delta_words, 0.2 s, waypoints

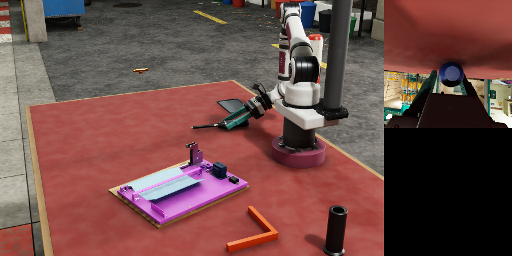R 122 677 1663, -87 47 -18, 20 0 -98, 45. Camera 1456, -1 38 92, 100 2 0

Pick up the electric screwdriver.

R down 5 tipaway 0 close 4
